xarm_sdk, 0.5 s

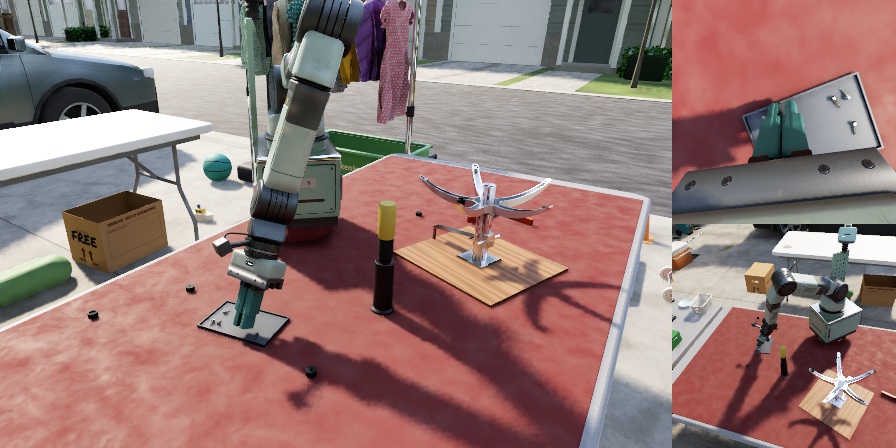R -153 -478 32, -30 -30 -91, -70 72 0, 6. Camera -134 -1239 548, 18 90 -40, 98 -19 1
arm.set_servo_cartesian([-153.2, -478.5, 32.3, -179.8, -25.0, -135.9])
arm.set_gripper_position(55)

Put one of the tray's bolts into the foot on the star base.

arm.set_servo_cartesian([-151.2, -471.3, 25.6, -179.7, -24.9, -140.7])
arm.set_gripper_position(32)
